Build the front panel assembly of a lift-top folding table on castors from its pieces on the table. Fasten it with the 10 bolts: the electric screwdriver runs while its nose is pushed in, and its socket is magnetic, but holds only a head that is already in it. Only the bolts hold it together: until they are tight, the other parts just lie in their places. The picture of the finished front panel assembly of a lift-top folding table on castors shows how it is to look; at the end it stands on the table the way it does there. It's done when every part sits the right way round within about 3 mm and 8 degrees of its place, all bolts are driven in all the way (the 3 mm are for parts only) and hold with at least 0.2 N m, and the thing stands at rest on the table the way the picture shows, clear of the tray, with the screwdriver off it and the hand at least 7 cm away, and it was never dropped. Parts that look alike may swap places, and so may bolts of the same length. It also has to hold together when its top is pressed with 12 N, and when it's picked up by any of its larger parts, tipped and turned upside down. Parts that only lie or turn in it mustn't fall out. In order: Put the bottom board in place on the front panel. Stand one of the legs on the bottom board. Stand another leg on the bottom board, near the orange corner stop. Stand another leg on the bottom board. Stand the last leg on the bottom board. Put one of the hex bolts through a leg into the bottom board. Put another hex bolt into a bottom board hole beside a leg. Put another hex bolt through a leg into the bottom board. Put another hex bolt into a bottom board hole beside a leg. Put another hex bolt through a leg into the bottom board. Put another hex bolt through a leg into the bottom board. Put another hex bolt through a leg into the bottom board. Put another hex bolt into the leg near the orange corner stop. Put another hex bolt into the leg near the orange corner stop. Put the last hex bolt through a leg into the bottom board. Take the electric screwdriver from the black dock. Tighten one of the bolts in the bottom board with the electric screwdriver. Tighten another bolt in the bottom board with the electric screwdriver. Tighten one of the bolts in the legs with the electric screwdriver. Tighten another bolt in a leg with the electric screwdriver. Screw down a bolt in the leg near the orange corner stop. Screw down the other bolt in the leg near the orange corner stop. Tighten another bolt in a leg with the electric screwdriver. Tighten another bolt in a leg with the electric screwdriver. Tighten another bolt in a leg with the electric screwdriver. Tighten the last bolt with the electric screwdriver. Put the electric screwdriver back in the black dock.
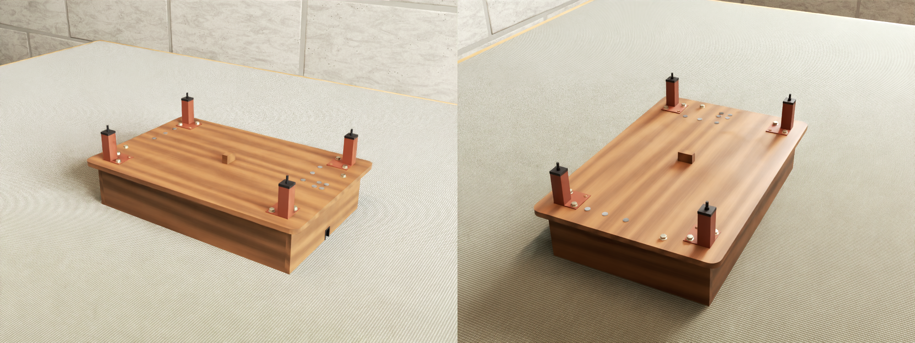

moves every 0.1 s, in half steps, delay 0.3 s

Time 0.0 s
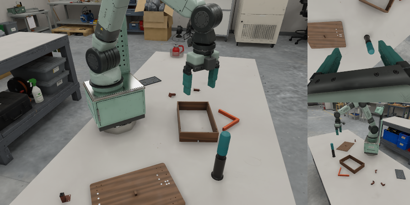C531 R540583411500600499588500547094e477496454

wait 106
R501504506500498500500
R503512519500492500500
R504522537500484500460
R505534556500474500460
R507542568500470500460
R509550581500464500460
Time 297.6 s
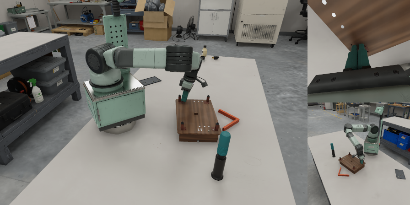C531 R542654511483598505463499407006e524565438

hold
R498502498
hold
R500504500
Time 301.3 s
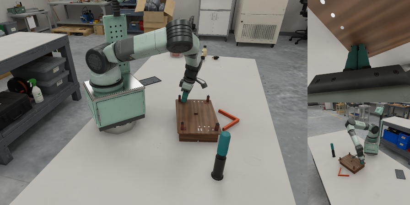C531 R542655511483598505463499407006e525548450

Re497464534
hold
hold
R500500498
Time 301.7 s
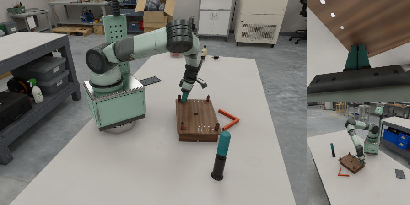C531 R542655511483598506463499407006e525545452

R498500498500500500514
R498500498500500502509
hold
hold
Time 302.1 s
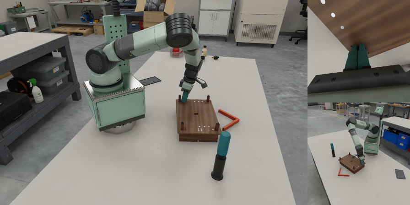C531 R542655511483598506463499407006e524543454

hold
hold
R502498500
R502486500
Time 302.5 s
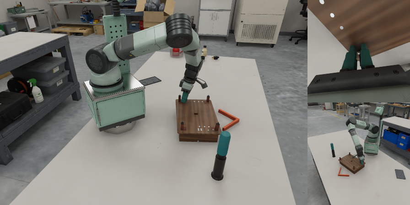C531 R542655511483598505463499407015e525543453

R502472500
R504466499
R507468497
R507482497
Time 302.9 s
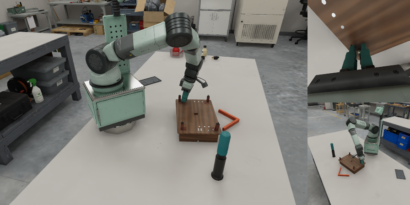C531 R542653511483598505463499407015e524543453

hold
hold
hold
hold
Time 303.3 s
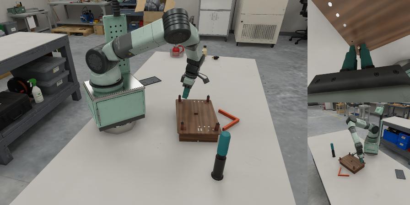C531 R544648510483598505463499407015e522539452

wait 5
R500498500
hold
R500500500
hold
hold
hold
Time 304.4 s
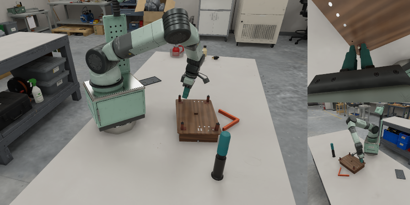C531 R543648511483598505463499407015e522539452

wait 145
R501490506500502500500
R501476516500508500500
R503474541498518498500
R505484570498530498500
R499496591498542498500
R491508602499550496500
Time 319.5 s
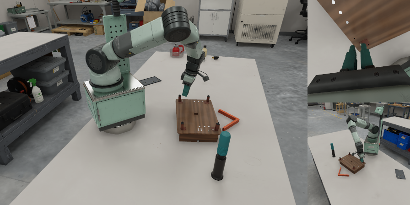C531 R544644515484598506457498410015e522536455

R489510577499538496500e511508555
R495506534500518498500e514530498
R499502506e516544464
R500500500e515552456
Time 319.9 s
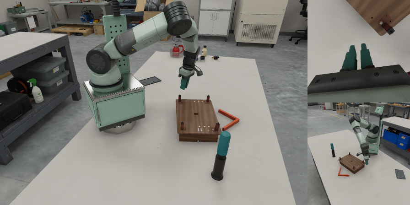C531 R543645534489599509431499428015e525536470

Re515556460
Re515562460
Re512566463
Re511570467
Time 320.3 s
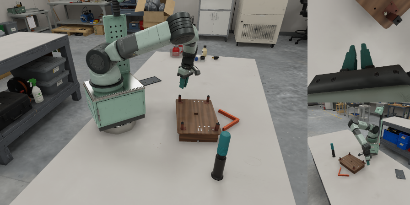C531 R543645535489599510429499429015e527543464

R497502506500502500506e508568477
R482506536498522500500e512542514
R462512573496544497500
R447514591496554497500e515492581
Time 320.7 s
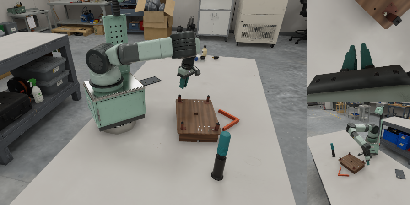C531 R543645535489599510429499429015e530558456

R439512587496556497500
R438514583496556497500e506494590
R435516587496558497500
R435516587496560499500e497504605
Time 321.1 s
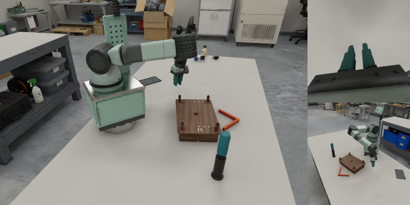C531 R532647553495599510408499461021e533561470

R439512589496560499500
R441514588496560499500
R441514586496560499500e477514606
R443514588496560501500
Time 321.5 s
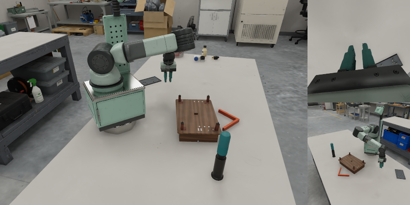C531 R518651572500600508400500504021e532562494

R442516592496560501500
R444516592496560501500e455524602
R444516592497560504500
R447514589498556502500
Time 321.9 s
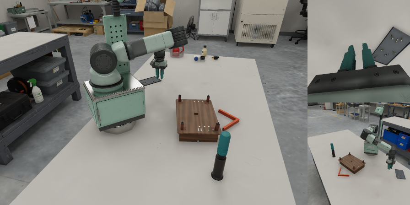C531 R506654592503600504412500548021e526565517

R454516582498550502500e445530576
R465520567500542502500
R471524554500532502500e462540545
R485524532500518500500
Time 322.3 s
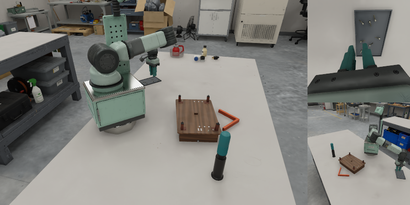C531 R495657612502600500440501580021e514571537

R493524515500510500500e490532509
R497516506
R500508502
R500504500
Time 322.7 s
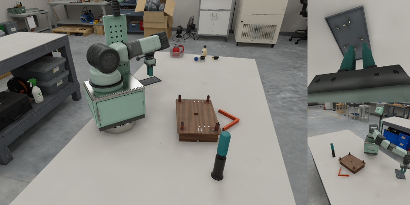C531 R490663620501600499454501589021e508579544

hold
hold
hold
hold
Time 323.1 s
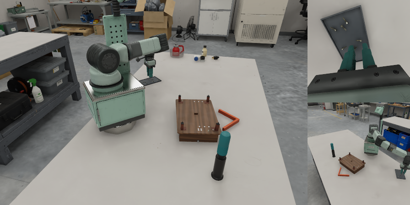C531 R490664620501600500455501589021e507580545

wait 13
R498502500
R492510499
R488520496e503520496
R489524494502500500500
R491524494
R496516497
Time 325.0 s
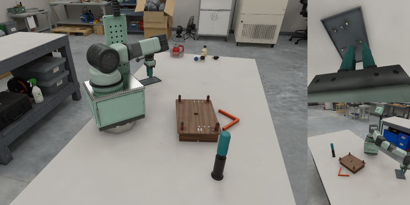C531 R489665620501600500455501589021e507580545

R498512500
R500508500
hold
R500502500
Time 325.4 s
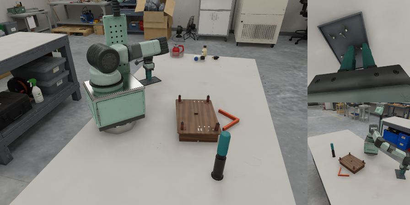C531 R488670619501600500455500589021e507584544

R498502500500500500479
hold
R500500500
hold
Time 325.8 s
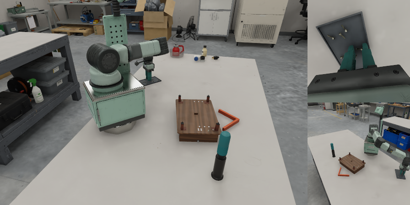C531 R488671619500600500455500589021e507585544

hold
hold
hold
hold
hold
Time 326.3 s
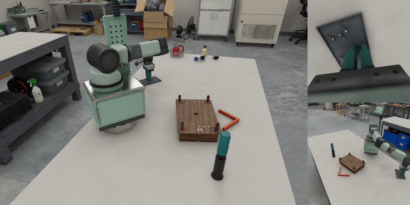C531 R487671619501600500455500589015e507585544

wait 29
R500490498
R501472496500502500500
R506452487500510500500e519474483
R517438470500524500500
R525442447500540502500
R535458423498558502500e554458432
R543476408498570500500
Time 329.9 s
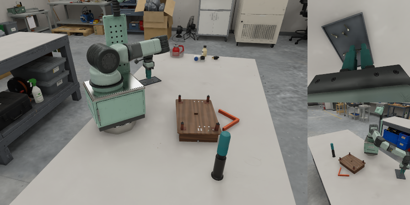C531 R488663616501600501460500592015e512578540

R544488406500572500500e550472415
R544496404500574502500
R546500402498574502500e541480409
R546500402498574500500
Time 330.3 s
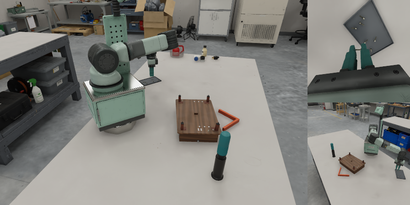C531 R496655599501600501504499600015e523570523

R544500402498574500500e529480407
R536502417500562502500
R525504445500542502500
R518504462498528500500
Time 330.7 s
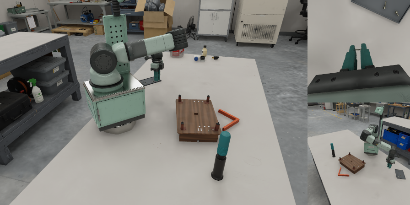C531 R505655580501600500552499586015e529566508

R516504466498526500500
R512506465500524500500e497468483
R510508465500522500500e472396524
R510514463498522502500e435344577
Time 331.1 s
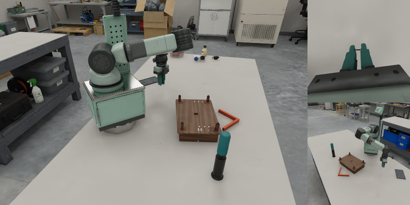C531 R512655565500600500580500560015e533563493

R519510469500526500500e423364585
R525508472502528498500e439416561
R519512469500526500500e459456540
R518524466500526500500e469478542
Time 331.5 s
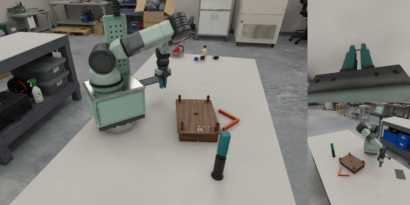C531 R513658558499600499588501547015e526544500

R518538466500526500500e474494546
R515542472500520500500
R509540483500512500500
R504534490500506500500e488516539
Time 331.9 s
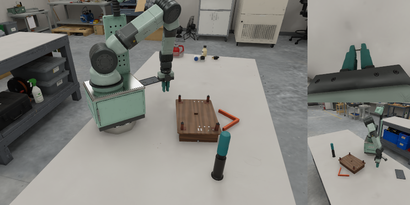C531 R518662550500600500597500525015e514531514

R501524496
R500514498
hold
hold
